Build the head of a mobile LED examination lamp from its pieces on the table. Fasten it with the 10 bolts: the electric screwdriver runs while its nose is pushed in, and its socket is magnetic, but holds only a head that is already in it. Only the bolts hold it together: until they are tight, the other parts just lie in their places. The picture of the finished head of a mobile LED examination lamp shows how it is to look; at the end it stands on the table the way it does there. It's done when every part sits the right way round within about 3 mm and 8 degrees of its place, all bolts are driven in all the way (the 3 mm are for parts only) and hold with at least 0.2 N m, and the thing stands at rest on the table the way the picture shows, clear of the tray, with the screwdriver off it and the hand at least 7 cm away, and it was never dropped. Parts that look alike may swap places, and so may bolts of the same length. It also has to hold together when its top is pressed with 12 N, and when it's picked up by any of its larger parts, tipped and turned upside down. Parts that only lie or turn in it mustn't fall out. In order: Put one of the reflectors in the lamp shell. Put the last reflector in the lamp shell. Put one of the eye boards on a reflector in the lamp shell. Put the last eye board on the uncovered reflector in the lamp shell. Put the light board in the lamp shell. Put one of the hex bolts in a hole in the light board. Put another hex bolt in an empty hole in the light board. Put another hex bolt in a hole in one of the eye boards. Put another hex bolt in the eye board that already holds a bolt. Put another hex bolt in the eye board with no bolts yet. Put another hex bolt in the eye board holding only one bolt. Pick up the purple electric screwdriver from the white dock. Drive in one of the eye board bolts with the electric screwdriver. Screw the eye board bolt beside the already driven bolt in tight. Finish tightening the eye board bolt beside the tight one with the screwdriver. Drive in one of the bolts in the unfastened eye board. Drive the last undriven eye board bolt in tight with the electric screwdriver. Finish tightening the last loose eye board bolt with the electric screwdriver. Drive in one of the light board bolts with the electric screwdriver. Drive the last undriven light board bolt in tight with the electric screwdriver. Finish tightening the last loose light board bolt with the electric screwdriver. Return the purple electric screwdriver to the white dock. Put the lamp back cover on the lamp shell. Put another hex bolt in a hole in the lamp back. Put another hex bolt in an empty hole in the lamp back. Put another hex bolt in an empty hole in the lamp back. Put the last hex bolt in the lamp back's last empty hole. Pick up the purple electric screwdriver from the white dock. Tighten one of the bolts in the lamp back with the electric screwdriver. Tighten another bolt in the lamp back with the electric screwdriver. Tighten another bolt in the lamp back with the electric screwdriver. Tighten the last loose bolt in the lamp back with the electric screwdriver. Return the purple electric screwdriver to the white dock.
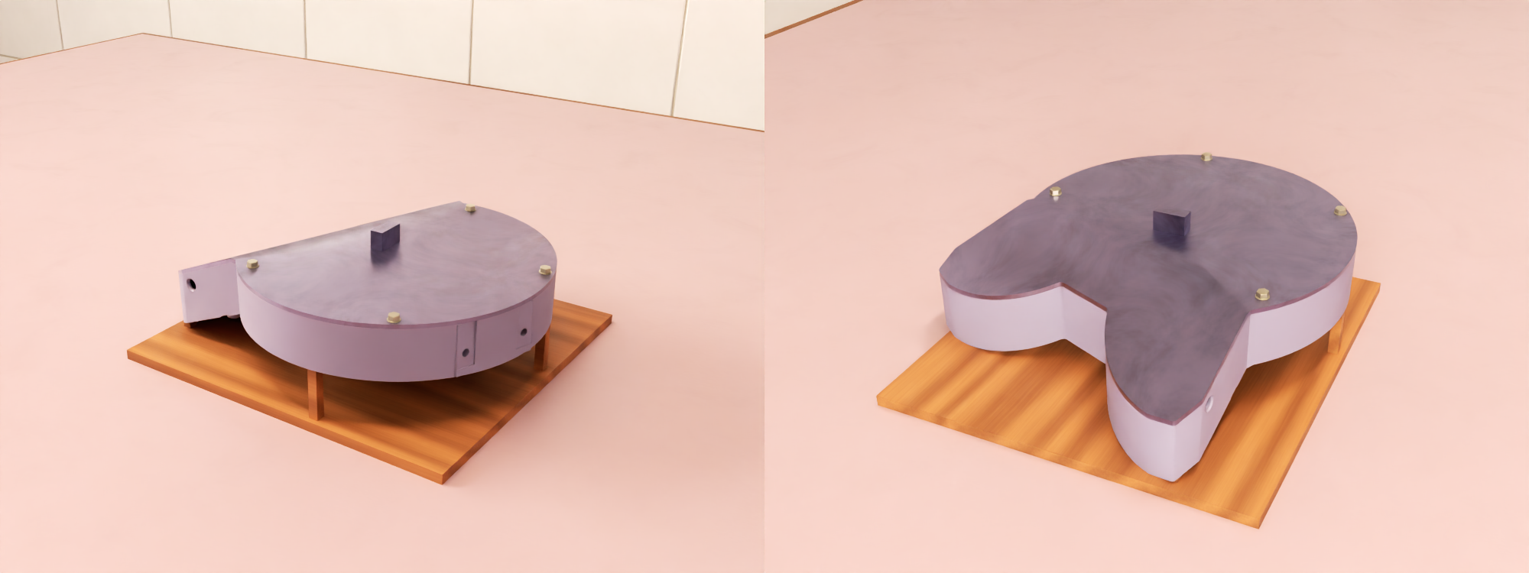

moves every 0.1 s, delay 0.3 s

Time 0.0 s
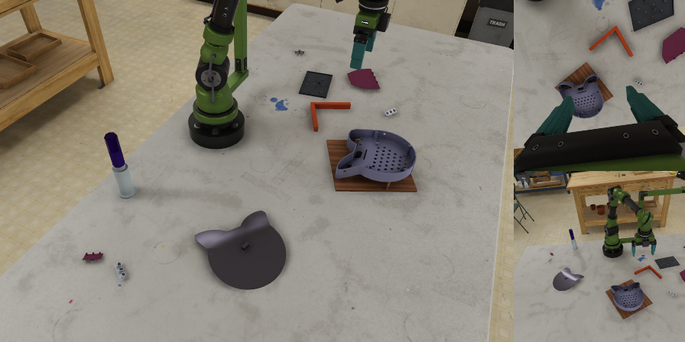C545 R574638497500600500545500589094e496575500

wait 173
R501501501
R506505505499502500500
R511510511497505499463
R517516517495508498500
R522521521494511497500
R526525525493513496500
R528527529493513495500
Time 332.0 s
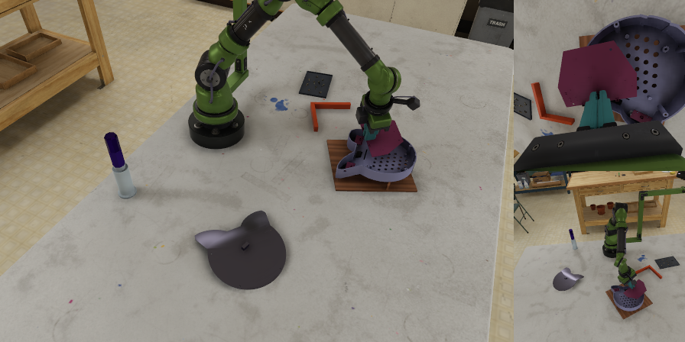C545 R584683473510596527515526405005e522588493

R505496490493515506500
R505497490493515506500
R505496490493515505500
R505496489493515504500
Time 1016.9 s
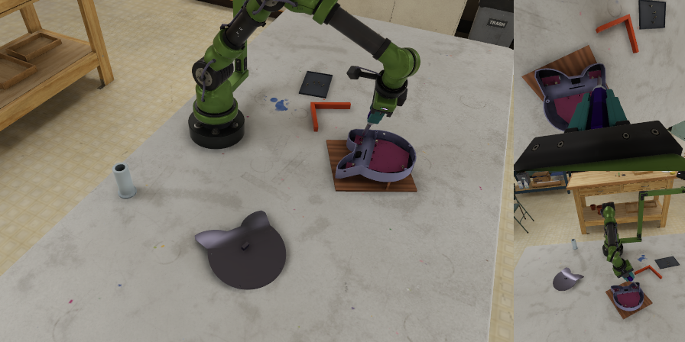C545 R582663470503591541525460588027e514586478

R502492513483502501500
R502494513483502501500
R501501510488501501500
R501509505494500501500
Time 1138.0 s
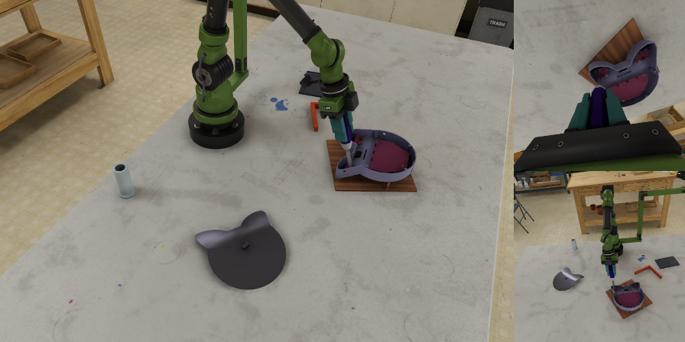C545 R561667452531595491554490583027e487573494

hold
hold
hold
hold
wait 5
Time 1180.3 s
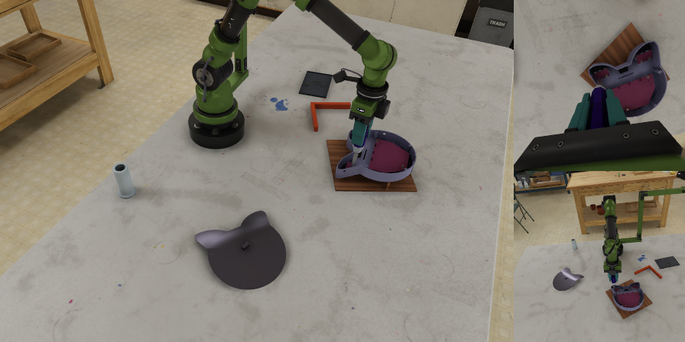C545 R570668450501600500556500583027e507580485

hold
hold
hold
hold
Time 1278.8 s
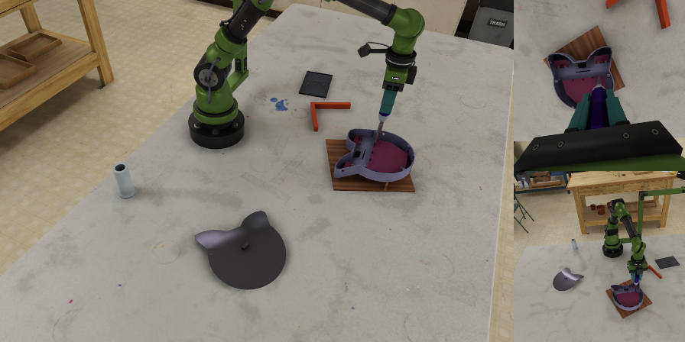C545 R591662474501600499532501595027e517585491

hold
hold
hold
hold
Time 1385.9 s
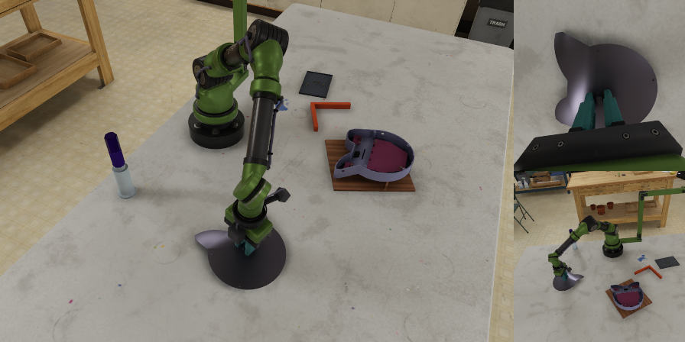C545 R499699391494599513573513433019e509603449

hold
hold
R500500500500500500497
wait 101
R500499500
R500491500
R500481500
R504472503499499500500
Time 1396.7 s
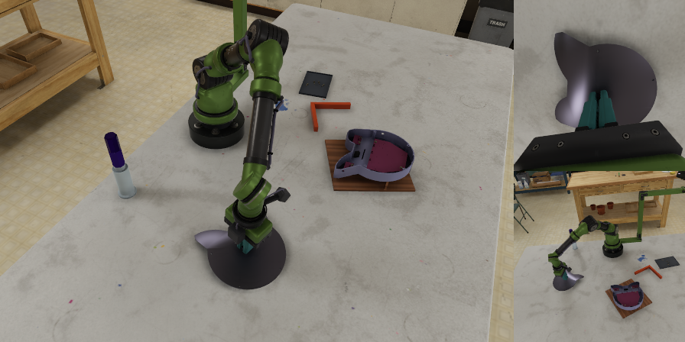C545 R499699391494599513573513433007e509602449

R510468508499498500500
R521470517498495499500
R530475525497493498500
R537482529496491498500
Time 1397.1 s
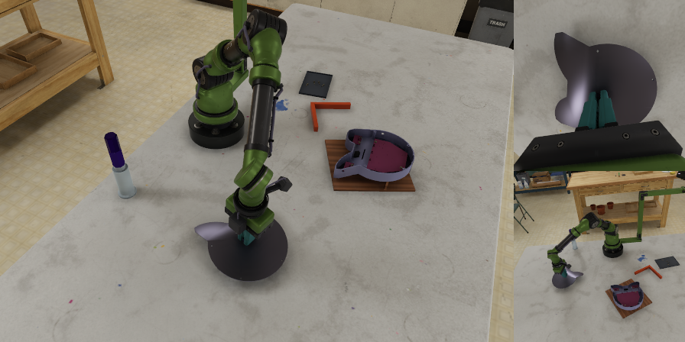C545 R500690392494599512574513434007e508599452

R539489531496490498500
R540491533497491498500
R539491533498491498500
R539490533498490498500
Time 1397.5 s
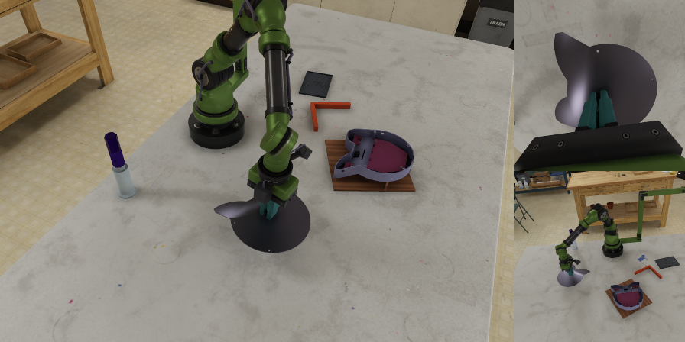C545 R514681403495600506581507442007e509589466

R539490534499490498500
R539490533499490498500
R540490532500491499500
R541491532500491500500
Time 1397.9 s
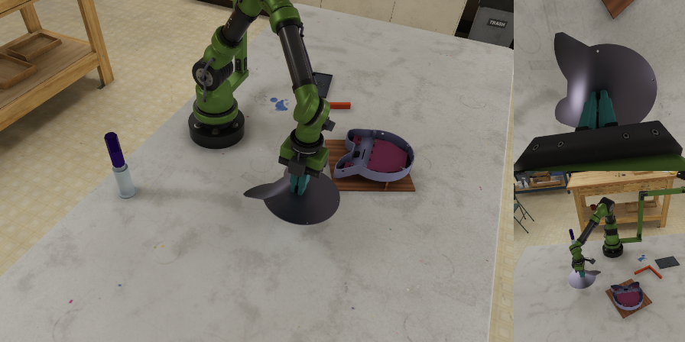C545 R531677417498600502589503455007e508583479

R542491531500490500500
R541492532500490499500
R540492533500490499500
R539491533500491500500e511504513
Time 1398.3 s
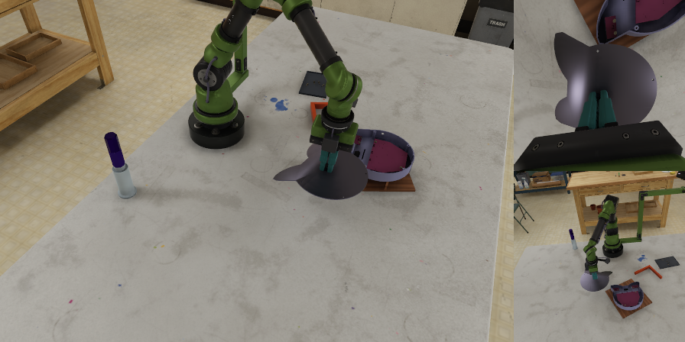C545 R549673431498600500595502468007e509581487

R538490532500491500500
R539490532500490499500
R539491532500490499500
R535499530500491499500
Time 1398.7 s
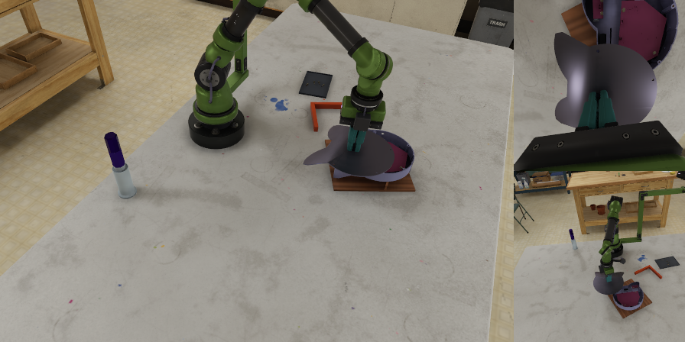C545 R565670444499600500598501481007e513582492

R530509525500493499500
R520518517500495499500
R511524509
R505523503
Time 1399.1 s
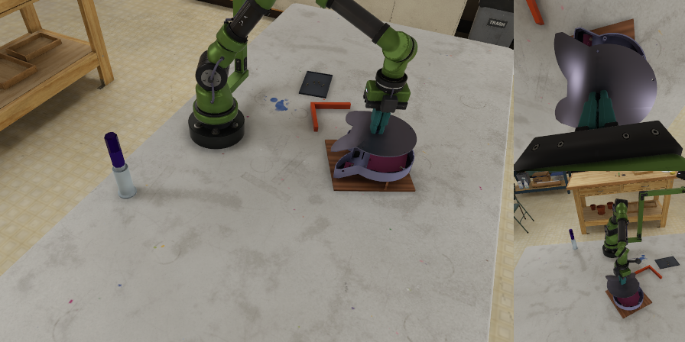C545 R583668459500600500600500496007e519585496

R502519500
R500510499
R499503500
hold
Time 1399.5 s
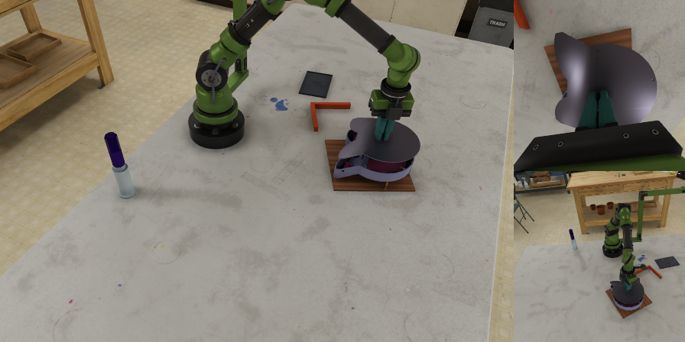C545 R588677462500600500600500500007e524590497

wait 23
R500500500
R500505500
R499511501
R499513501
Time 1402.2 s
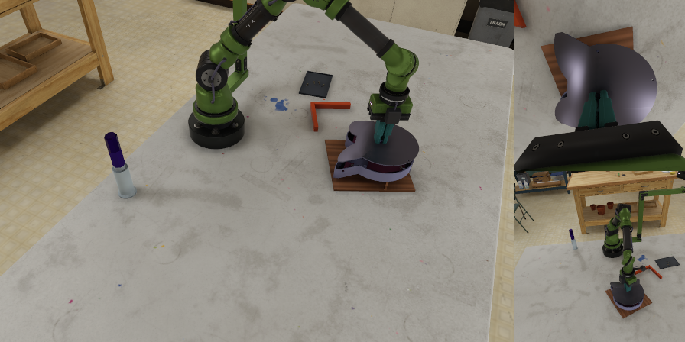C545 R588679462500600500600500499007e525590496

R499511500
R499508500
R500505501
R500503501
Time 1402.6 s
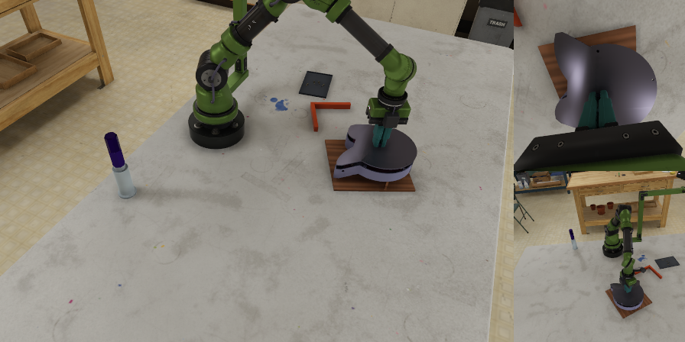C545 R587682462500600500600500500007e526591496

R500502501
R500501500
hold
hold
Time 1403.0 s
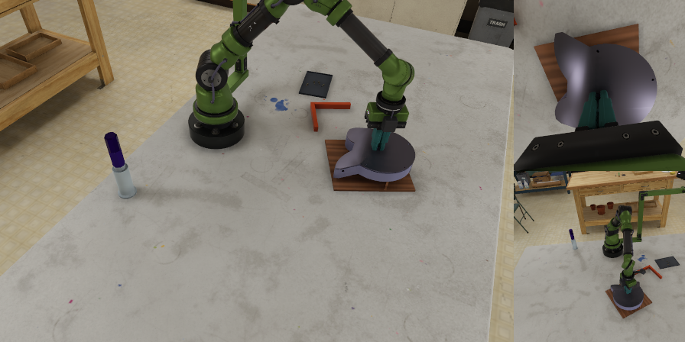C545 R587686463500600500600500499007e527592496

hold
hold
hold
hold
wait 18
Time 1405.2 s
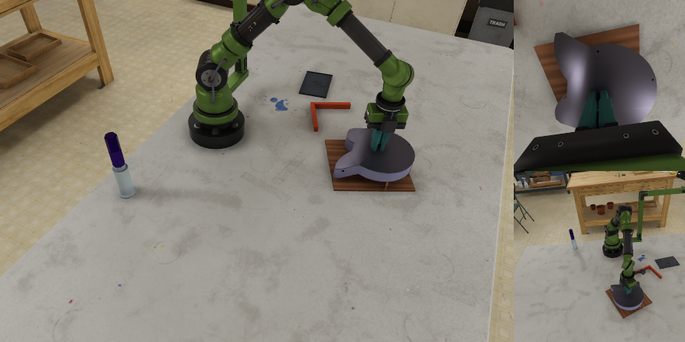C545 R587686463500600500600500499007e527592496

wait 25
R500499500
R500498500
hold
R500499500499500500500
hold
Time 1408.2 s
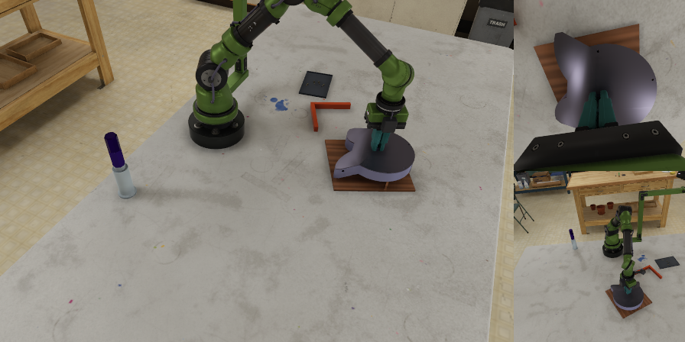C545 R587686463500600500600500499007e527592496

hold
hold
hold
hold
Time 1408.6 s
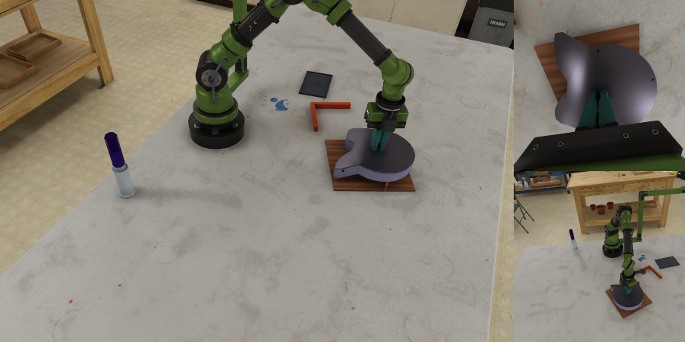C545 R587686463500600499600500499007e527592497

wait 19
R500500500500500500511
hold
hold
hold
hold
hold
hold
hold
hold
hold
hold
hold
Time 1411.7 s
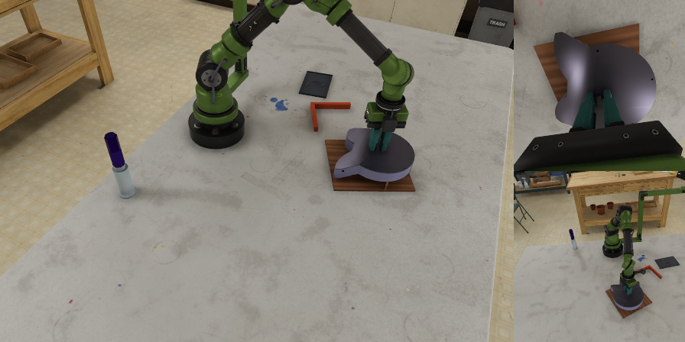C545 R587686463500600499600500499018e527592497

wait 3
R500495499
R500490499
R500485498
R500482499
R500482499
R500485499
R500491499
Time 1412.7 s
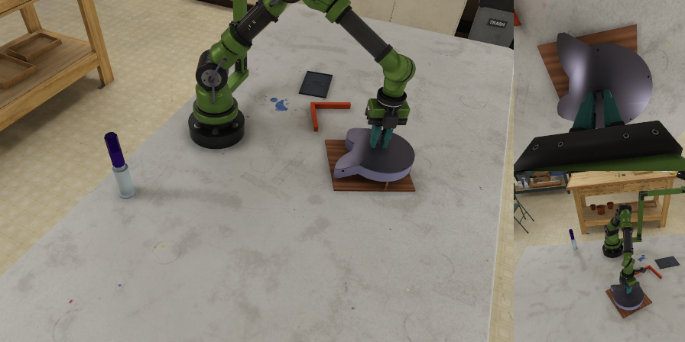C545 R587682462500600499600500499018e526591497

R500496499
hold
hold
hold
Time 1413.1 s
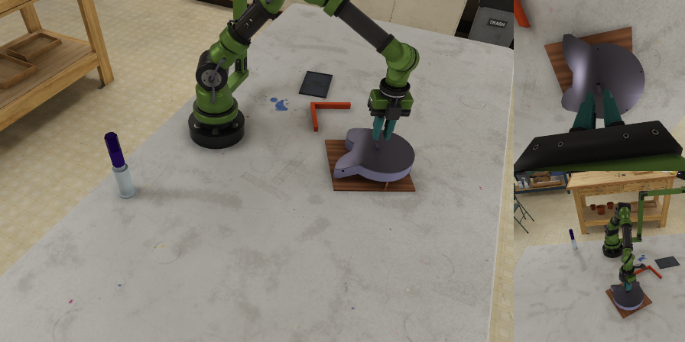C545 R587676462500600499600500499018e524589497

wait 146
R499500505
R495501513500502500500
R491501522500504500492
R489500529500505500500
R488500537500507500500
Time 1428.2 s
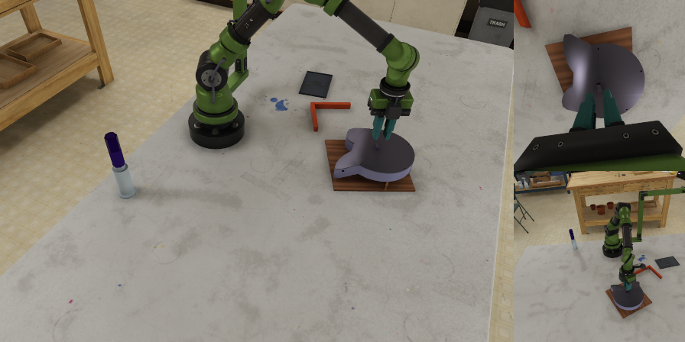C545 R587675462500600499600500499018e523589497

R485501542500508500500
R483501545501509500500
R482501547501509500500
R482500547500508500500
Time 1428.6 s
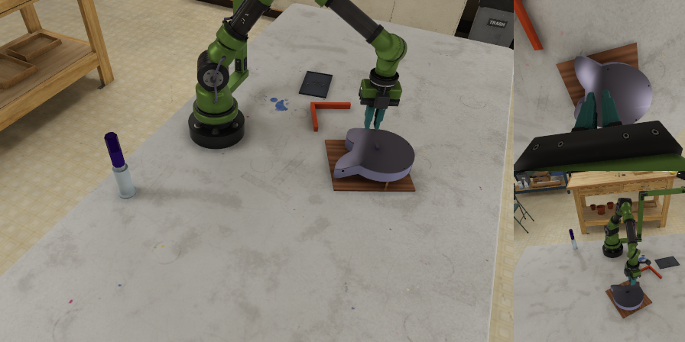C545 R583676475500600499600500492010e518585503

R483500547500508500500
R483500547501509500500
R482500548501509500500e484494504
R482499548500508501500e487495498
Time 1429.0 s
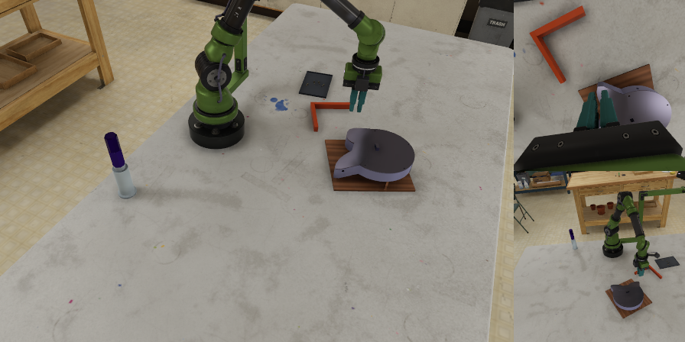C545 R575676496501600499598499479010e509580509

R482499546500508501500e490496497
R483499544501509500500
R483500544501509500500e495499502
R483501545500509500500
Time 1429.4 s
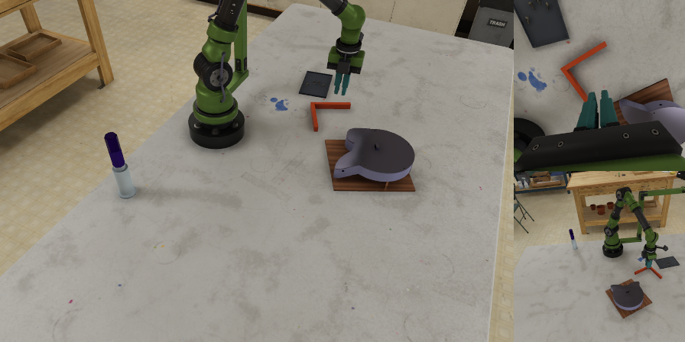C545 R568676517500600499594499466010e502577512

R483500545500509500500e501501503
R482501547501508500500
R483502546501509500500e506503506
R484507543500508500500
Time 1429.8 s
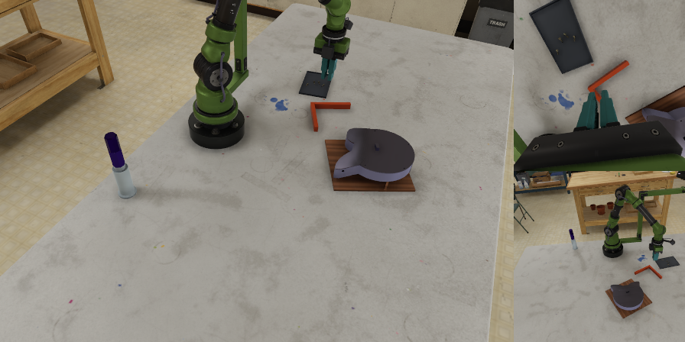C545 R560676536500600499589499454010e499577513

R487515534500506500500e514507510
R489522525501504500500
R494525513
R497524506
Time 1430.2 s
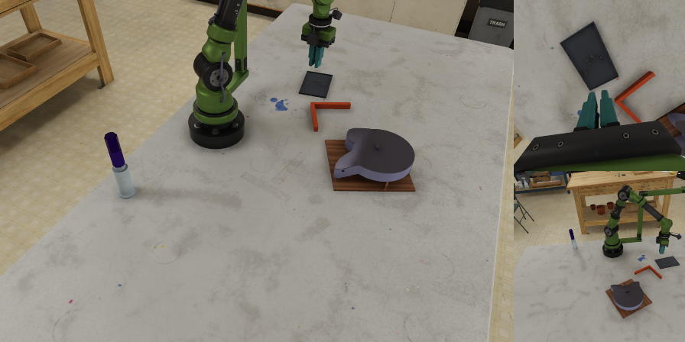C545 R553677556501600499582499443010e501578516

R500521501500501500500
R500514500
R500506500
R500501500
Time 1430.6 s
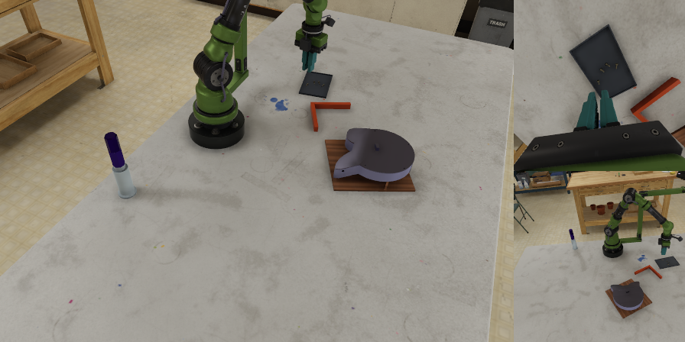C545 R550688564500600500580500440010e507581520

hold
hold
hold
hold
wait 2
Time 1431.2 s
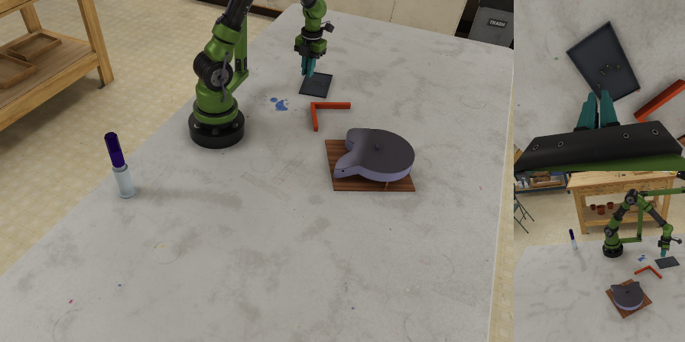C545 R550691564500600500580500440010e509583522

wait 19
R500501500500500501500
R500508499500499506500
R499516498500497511500
R499520498500498510500
R499519498500499506500
R499514499
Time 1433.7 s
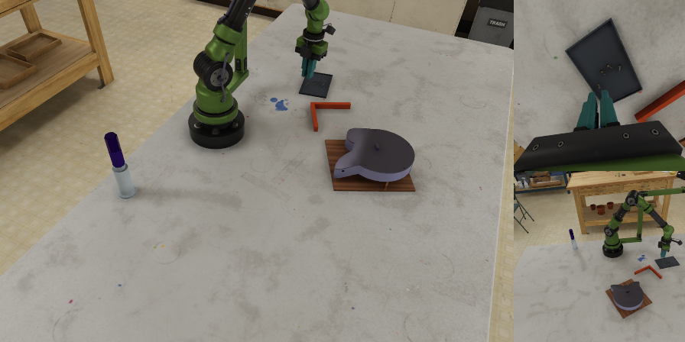C545 R550693564497600500580503440010e511584522

R500509500500500501500
R500506501
R500504500
R499503500
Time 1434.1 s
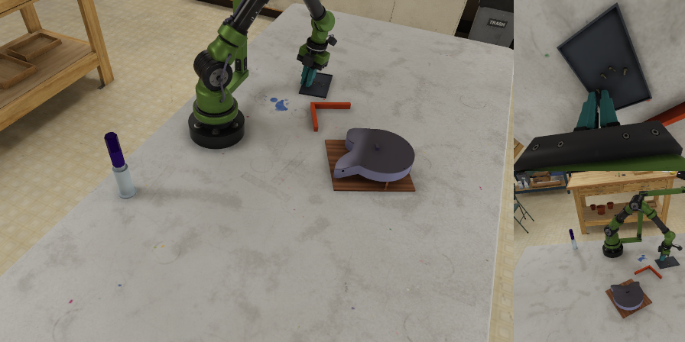C545 R549701563486599500581511442010e518589523

hold
hold
hold
hold
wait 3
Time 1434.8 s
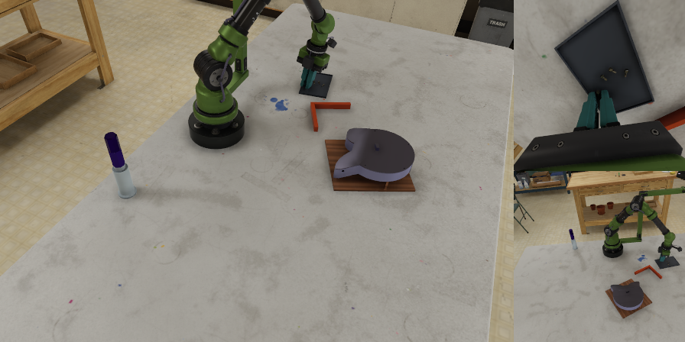C545 R549702563486599500581511442010e519590524

hold
hold
hold
hold
hold
hold
hold
hold
hold
hold
hold
hold
hold
hold
hold
hold
R499502500
R499503500
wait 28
R499502500
R499501499
hold
R499501499500500500496
hold
hold
hold
hold
hold
